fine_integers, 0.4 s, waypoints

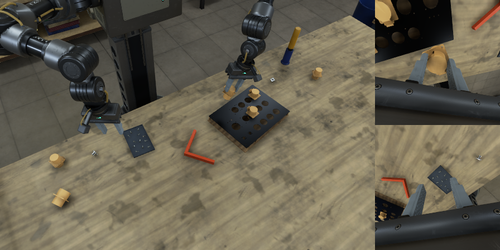R 543 -355 266, 4 14 -99, -62 -78 -13, 47. L 535 174 178, -7 -25 -97, -26 -93 26, 36. Base. Camera 1138 -460 1047, -49 34 -80, 54 84 3
54272,-35470,26612,-28334,9817,179,4707,53545,17403,17818,28566,-3943,-492,3590,0,0,0

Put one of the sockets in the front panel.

51115,-38042,26724,-29542,10722,-55,4707,54800,19790,15076,30422,-6624,1226,0,-6,2,-1
